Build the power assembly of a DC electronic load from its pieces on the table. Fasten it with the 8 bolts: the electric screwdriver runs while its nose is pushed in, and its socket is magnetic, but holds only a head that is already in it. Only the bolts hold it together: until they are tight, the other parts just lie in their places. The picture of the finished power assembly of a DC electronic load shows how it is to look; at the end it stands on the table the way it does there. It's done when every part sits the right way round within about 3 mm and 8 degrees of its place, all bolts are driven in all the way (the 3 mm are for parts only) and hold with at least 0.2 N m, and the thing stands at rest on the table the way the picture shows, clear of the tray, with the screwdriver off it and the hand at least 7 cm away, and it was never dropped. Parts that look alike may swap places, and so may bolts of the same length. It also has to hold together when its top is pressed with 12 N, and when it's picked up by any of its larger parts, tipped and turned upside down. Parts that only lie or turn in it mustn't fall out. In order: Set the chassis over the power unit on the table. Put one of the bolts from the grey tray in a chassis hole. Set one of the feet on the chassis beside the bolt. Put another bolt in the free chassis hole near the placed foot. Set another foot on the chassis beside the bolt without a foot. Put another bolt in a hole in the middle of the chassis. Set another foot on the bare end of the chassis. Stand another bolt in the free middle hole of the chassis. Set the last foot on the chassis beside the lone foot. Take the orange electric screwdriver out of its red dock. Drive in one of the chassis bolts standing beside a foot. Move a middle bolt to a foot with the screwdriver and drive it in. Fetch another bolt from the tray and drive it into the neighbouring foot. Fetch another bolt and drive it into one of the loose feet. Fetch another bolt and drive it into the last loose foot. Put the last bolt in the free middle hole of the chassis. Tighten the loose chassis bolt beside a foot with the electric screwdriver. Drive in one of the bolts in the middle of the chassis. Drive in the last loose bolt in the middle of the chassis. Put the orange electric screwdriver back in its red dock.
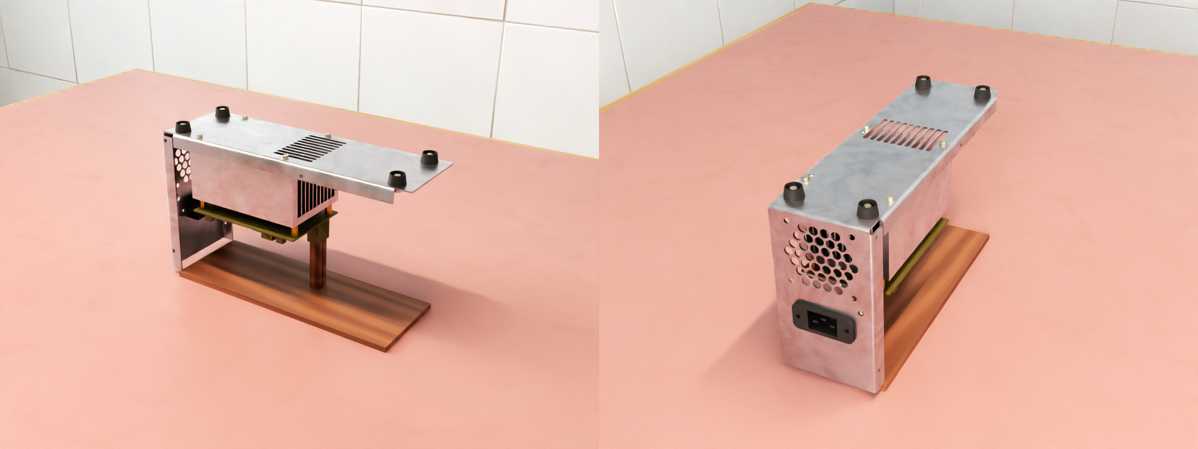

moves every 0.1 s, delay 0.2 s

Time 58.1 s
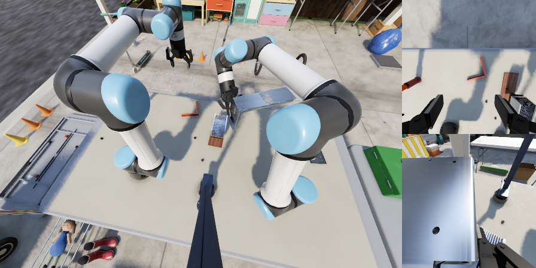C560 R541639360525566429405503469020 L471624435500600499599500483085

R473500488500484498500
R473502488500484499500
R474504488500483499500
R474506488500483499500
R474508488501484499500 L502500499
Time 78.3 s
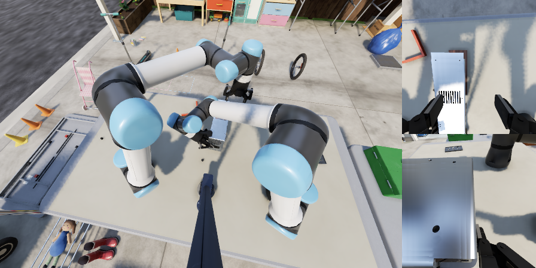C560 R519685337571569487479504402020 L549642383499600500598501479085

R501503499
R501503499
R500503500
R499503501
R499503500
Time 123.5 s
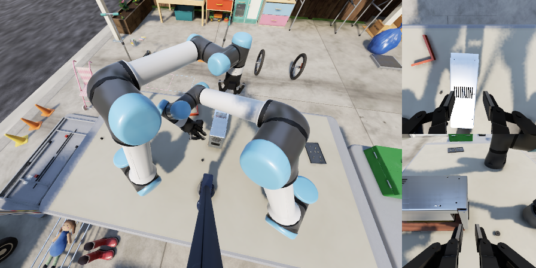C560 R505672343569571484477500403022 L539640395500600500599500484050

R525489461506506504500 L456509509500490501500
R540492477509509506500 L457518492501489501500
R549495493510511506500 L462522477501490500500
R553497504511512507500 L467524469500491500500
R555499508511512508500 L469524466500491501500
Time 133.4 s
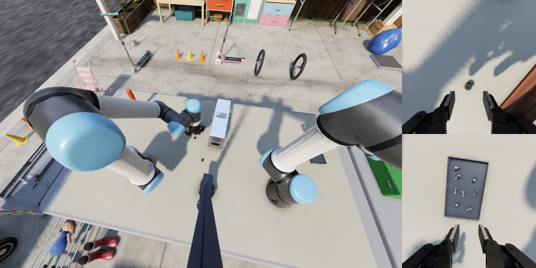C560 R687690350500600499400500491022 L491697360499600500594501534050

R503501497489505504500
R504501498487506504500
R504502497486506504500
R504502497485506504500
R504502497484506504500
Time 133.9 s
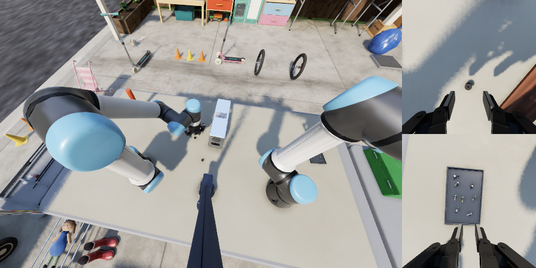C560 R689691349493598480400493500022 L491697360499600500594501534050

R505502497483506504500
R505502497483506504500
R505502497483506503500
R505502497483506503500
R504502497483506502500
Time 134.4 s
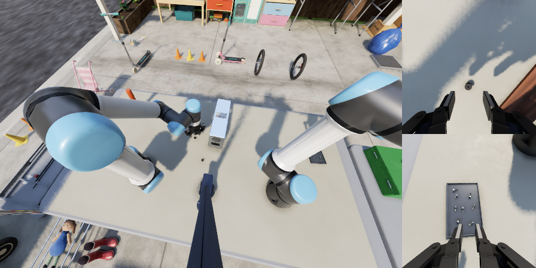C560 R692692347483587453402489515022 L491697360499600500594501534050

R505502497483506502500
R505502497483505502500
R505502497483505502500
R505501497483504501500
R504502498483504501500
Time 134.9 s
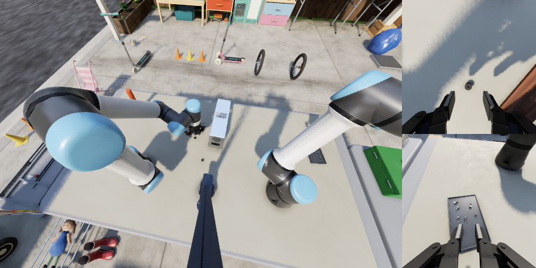C560 R694693345475568431404492528022 L491697360499600500594501534050

R504504498485503501500
R503511499488502501500
R502518499493502501500
R501520499496501501500
R500515499
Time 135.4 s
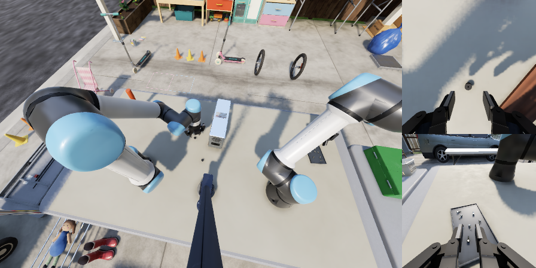C560 R696695345470550418406499534022 L491697360499600500594501534050

R499509499
hold
hold
hold
hold
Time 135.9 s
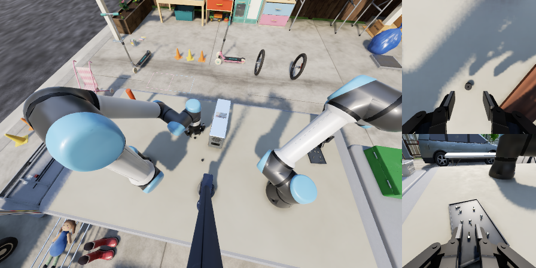C560 R696701344469546417406500535022 L491697360499600500594501534050

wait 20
R500501500500500500490
R500503500
R500505500
R500505501500499500500
R501505501
R501504500
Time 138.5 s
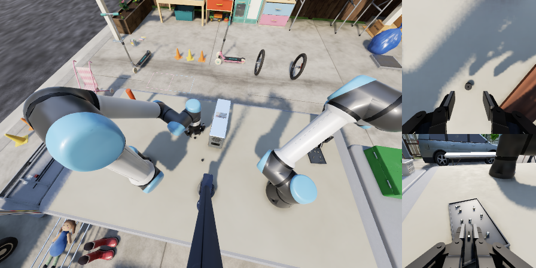C560 R696703344469546417406500535012 L491697360499600500594501534050

R500504500
R500503501
R500503501
R500503500
R500500500
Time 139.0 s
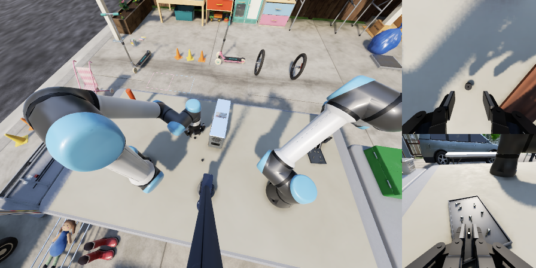C560 R697705344470546417406500534012 L491697360499600500594501534050

hold
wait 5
R499501500
hold
hold
hold
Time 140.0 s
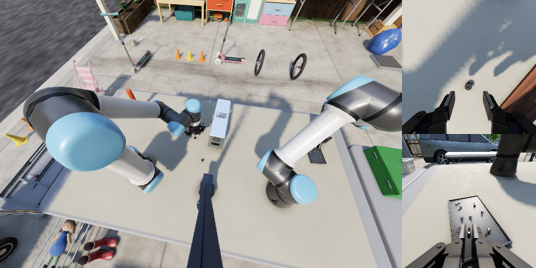C560 R697705345470547417406500534013 L491697360499600500594501534050

R500501500
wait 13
R500501500500500500494
R500501500500500500494
R500501500500500500494
hold
R499501500501500500490
hold
hold
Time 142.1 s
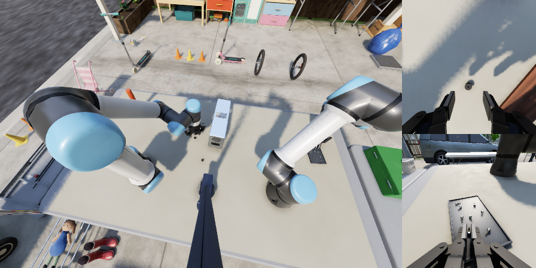C560 R697705345470546417406500534007 L491697360499600500594501534050

R500501500500500500500
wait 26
R500500500
R500494499
R499486499
R494478500502499501500
R484476501504499502500
R469479502508498504500
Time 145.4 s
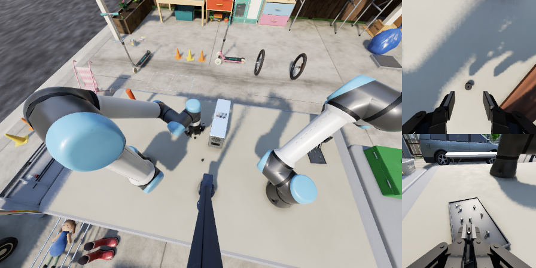C560 R696701344470547417406500534006 L491697360499600500594501534050

R456484502511496506500
R449487503513495506500
R448489503513496506500
R448488503514496506500
R447488503514495506500
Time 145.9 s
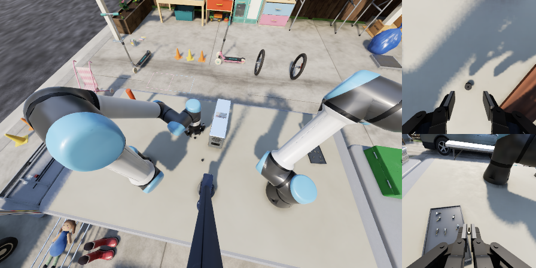C560 R675692345471558424404486526006 L491697360499600500594501534050

R446487503514494505500
R447486503514494505500
R449486505514495506500
R449486506514494506500
R447487504514494505500
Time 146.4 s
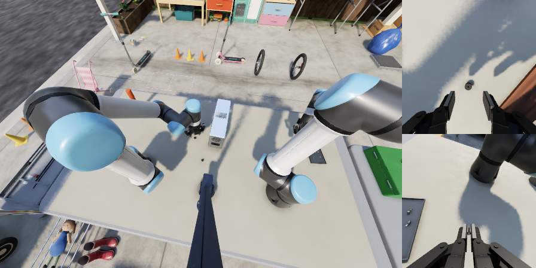C560 R650686346472571436404473512006 L491697360499600500594501534050

R446487503514494504500
R446486502513493504500
R447485502513493504500
R446484502514493504500
R446484502514493504500
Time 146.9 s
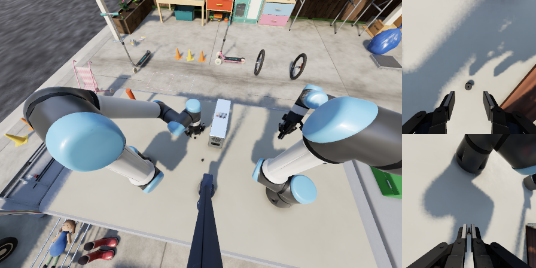C560 R621679348473583451407465491006 L491697360499600500594501534050

R447485502513492503500
R447485503513492503500
R447486503513492503500
R448487502513492503500
R449487503513492502500
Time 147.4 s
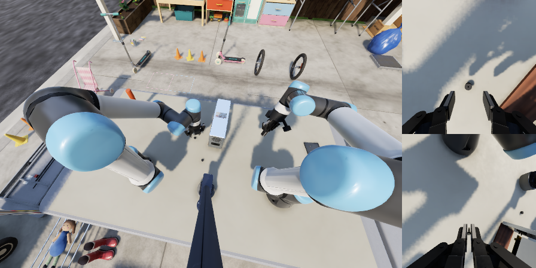C560 R592671349475592469412465468006 L491697360499600500594501534050

R448487503514492501500
R448487504513492501500
R447487504513492501500
R447486505513491501500
R447485505513491500500
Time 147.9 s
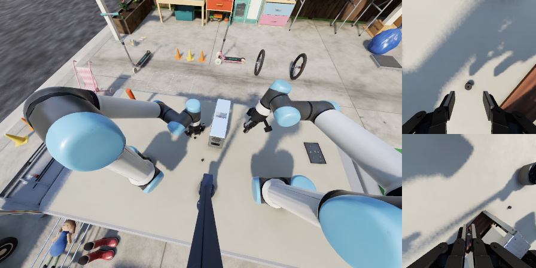C560 R564664350477597487419474447006 L491697360499600500594501534050

R446485505513491500500
R445484505513491500500
R449486504512492499500
R456491503511493499500
R469503502508495500500
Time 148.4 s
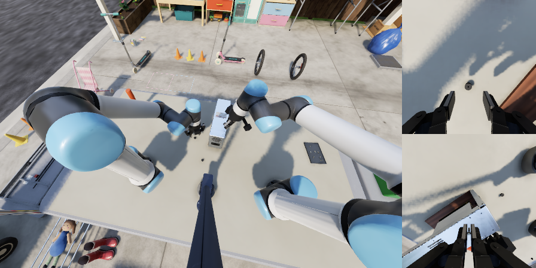C560 R535656352479598506430489429006 L491697360499600500594501534050

R481514502505497500500
R491517502
R497514502
R500507501
hold
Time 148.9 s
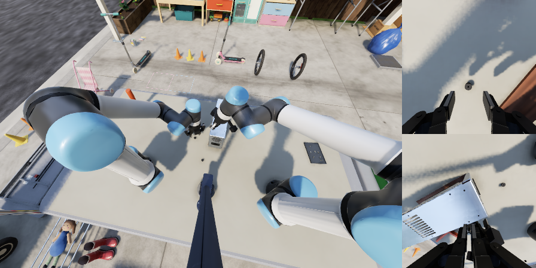C560 R520659353480597516436500423006 L491697360499600500594501534050

hold
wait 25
R500501500
R500503501
R500504501
R500504501
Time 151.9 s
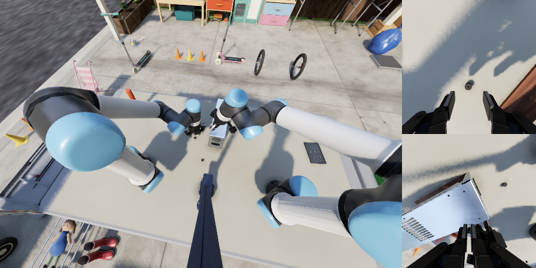C560 R520660353480597516436500423006 L491697360499600500594501534050

R500504501
R500504501
R500503500
R499503500
R500500500
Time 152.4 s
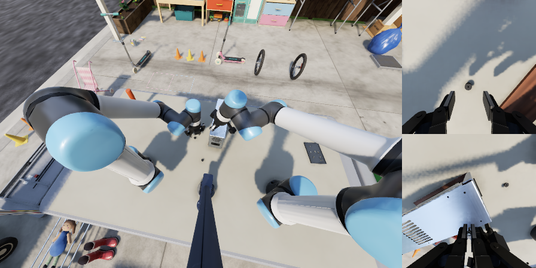C560 R520663353480597516436500423006 L491697360499600500594501534050

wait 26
R499501500
R499502500
hold
hold
R499501499
hold
R500501499
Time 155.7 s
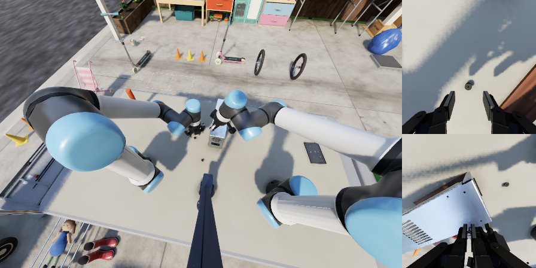C560 R520663353480596517436500423006 L491697360499600500594501534050

R501501499
R502501500
hold
R501501501
hold
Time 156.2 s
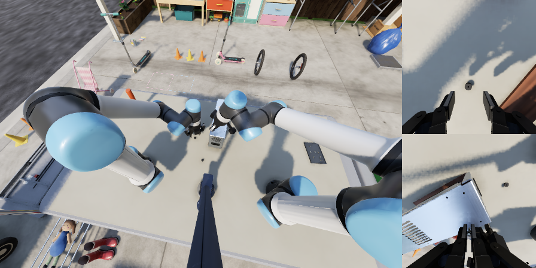C560 R520663353479596517436499423006 L491697360499600500594501534050

R500501502
hold
R499500502
R499500501
hold
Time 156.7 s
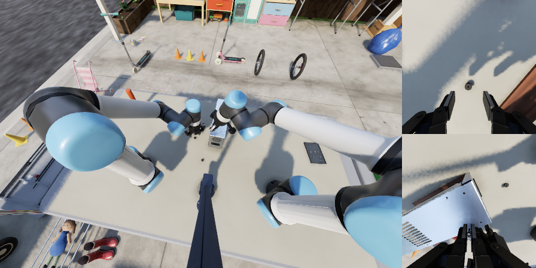C560 R520663353480597516436499423006 L491697360499600500594501534050

R499501500
R500500500501500500500
hold
hold
hold
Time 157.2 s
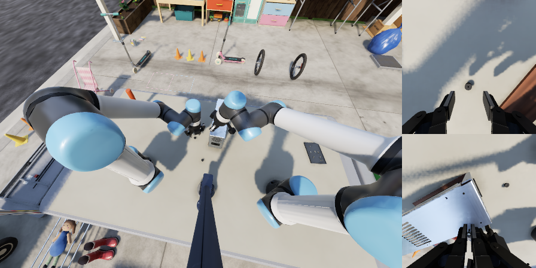C560 R520664353480597517436500423006 L491697360499600500594501534050

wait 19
R500500500500500500514
R500500500500500500508
hold
hold
hold
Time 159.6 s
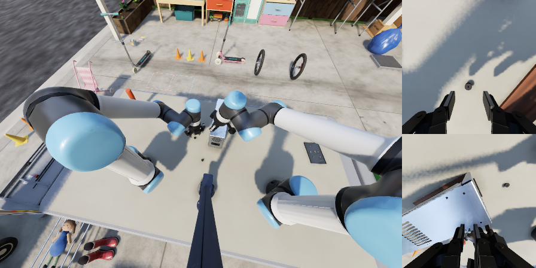C560 R520664353480597517436500423014 L491697360499600500594501534050

hold
hold
hold
hold
hold
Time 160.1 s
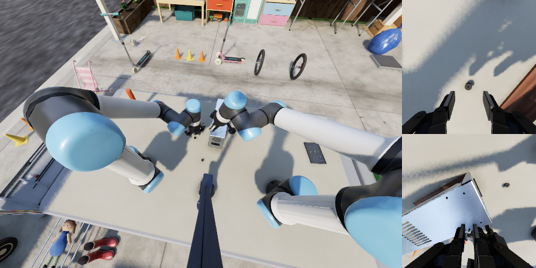C560 R520664353480597517436500423014 L491697360499600500594501534050

hold
hold
hold
hold
hold
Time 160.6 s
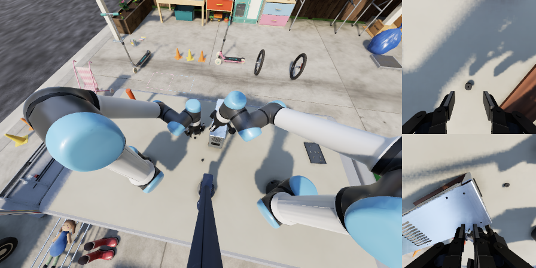C560 R520664353480597517436500423014 L491697360499600500594501534050

hold
hold
hold
hold
hold
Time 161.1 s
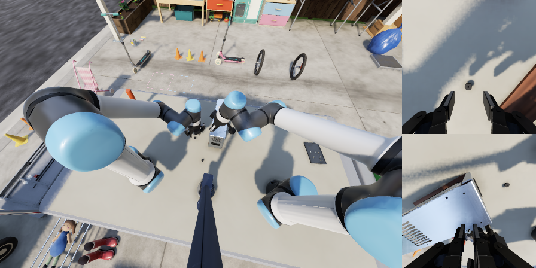C560 R520664353480597517436500423014 L491697360499600500594501534050

hold
hold
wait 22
L500500500500500500478
L500500500498500500500
L500500500496501499500
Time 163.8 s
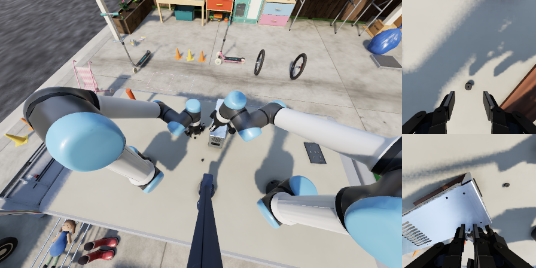C560 R520664353480597517436500423014 L491697360499600500594501534047

L500501499494501498500
L500502499491501498500
L500504499487502497500
L500504499485503496497
L499503499483503496500
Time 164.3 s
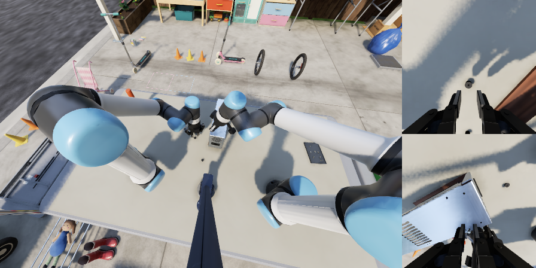C560 R520664353480597517436500423014 L491698360502599488595502532028

L499503500482503496500
L500503501482503495500
L500503501482503495500
L500503501482503496500
L500503501482503496500
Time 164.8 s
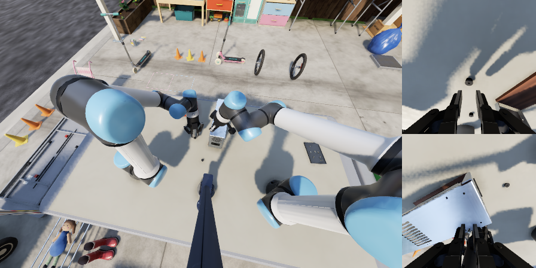C560 R520664353480597517436500423014 L491699360509589455597503525025

L500503502482503495500
L500503502482503495500
L500503502483502496500
L499502501485502496500
L499502500488502497500
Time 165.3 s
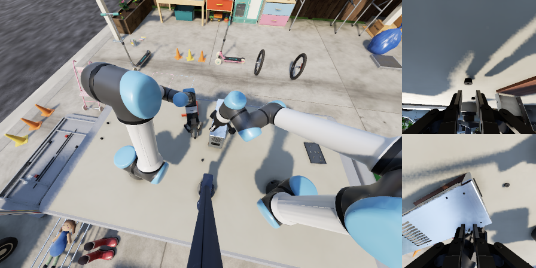C560 R520664353480597517436500423014 L491701361513569428598502520025

L500502501491501498500
L500503501494501498500
L500505500496501499500
L500506500
L500507500499500500500
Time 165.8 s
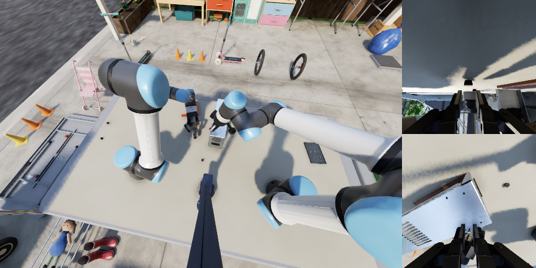C560 R520664353480597517436500423014 L491702361514557419598500517025

L499505500
hold
hold
hold
hold
hold
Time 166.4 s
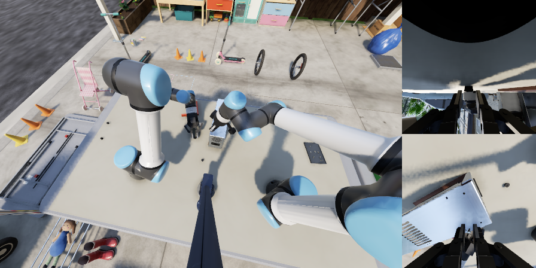C560 R520664353480597517436500423014 L491704361514556418599500517025

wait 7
L500500500500500500475
hold
hold
hold
hold
L500498500502500500500
L500496500504500500500
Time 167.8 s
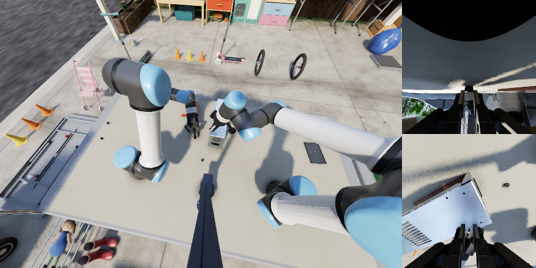C560 R520664353480597517436500423014 L491704361514556418599500517015

L500496500507500501500
L500498499510500502500
L500499498513500503500
L501498499516500503500
L501498499518500503500
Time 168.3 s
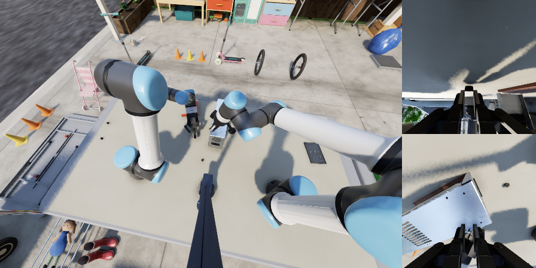C560 R520664353480597517436500423014 L491703361513565425599500517015

L500498498519500503500
L500498498520500503500
L501498498519500503500
L500499498519500503500
L500500498519500503500
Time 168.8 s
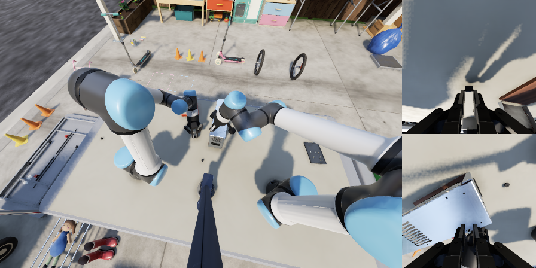C560 R520664353480597517436500423014 L491702360508587451599501517015

L500500498519500503500
L500501498519500503500
L500502498519500503500
L501502499519500503500
L501502499518500503500
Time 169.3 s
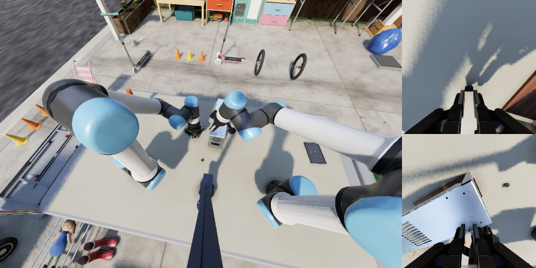C560 R520664353480597517436500423014 L491702359502599484598500517015

L500502498517500503500
L500501498516500503500
L500501499513500502500
L500501499510500502500
L500502499506500501500
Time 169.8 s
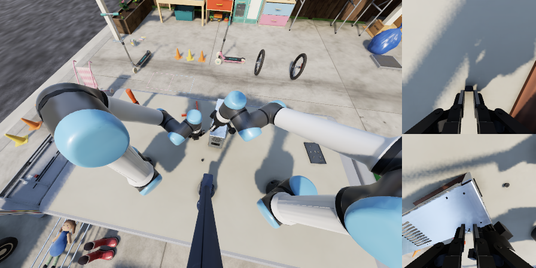C560 R520664353480597517436500423014 L491703358497599515598500518015

L500503500504500501500
L500504500
hold
hold
hold
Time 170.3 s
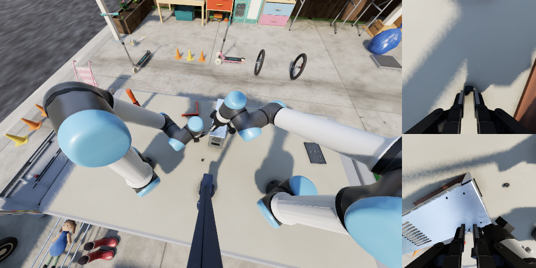C560 R520664353480597517436500423014 L491705358495597524598501518015

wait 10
L500500500500500500515
hold
hold
hold
hold
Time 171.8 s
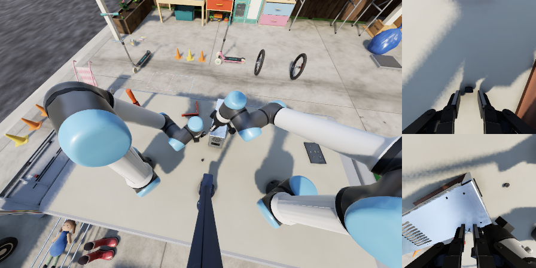C560 R520664353480597517436500423014 L491705358495597524598501518030

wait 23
L500500500499500500503
L500499500497500499500
L500498500495500499495
L500497500492500498500
L500496501489500498500
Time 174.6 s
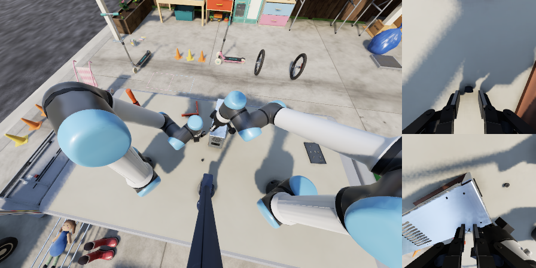C560 R520664353480597517436500423014 L491704358496598521598501518033

L500495501486500498500
L500494501484500497500
L500494502483500497500
L500495502482500497497
L500497501482500497500
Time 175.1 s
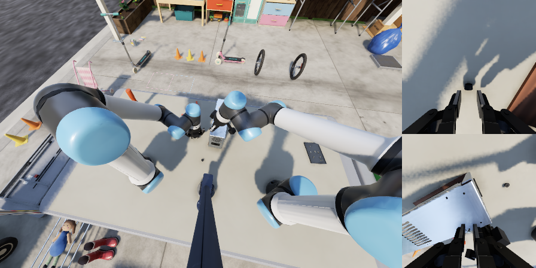C560 R520664353480597517436500423014 L491702359500600497598500518028

L500498501482499497500
L500499502482499497500
L500501502482500497500
L500501502482500497500
L500501502481499497500
